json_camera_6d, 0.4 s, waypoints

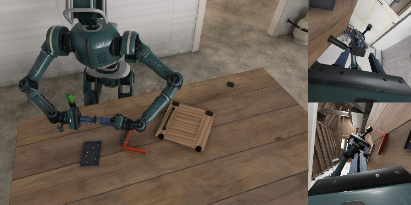R -323 94 1196, 99 10 -8, -5 89 45, 4. L -277 97 1188, -99 -11 8, -4 -37 -93, 58. Base. Camera 1847, 0 -68 -73
{"right": {"position": [-0.323, 0.094, 1.196], "rotation": [-0.117, 0.440, -0.890, -0.049, 0.893, 0.448], "gripper": 0.004}, "left": {"position": [-0.277, 0.097, 1.188], "rotation": [-0.132, 0.921, -0.366, -0.038, -0.374, -0.927], "gripper": 0.058}, "base": [0.000, 0.000, 0.000]}

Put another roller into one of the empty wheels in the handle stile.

{"right": {"position": [-0.323, 0.094, 1.196], "rotation": [-0.117, 0.440, -0.890, -0.049, 0.893, 0.448], "gripper": 0.000}, "left": {"position": [-0.296, 0.096, 1.191], "rotation": [-0.131, 0.921, -0.366, -0.039, -0.374, -0.927], "gripper": 0.058}, "base": [0.000, 0.000, 0.000]}
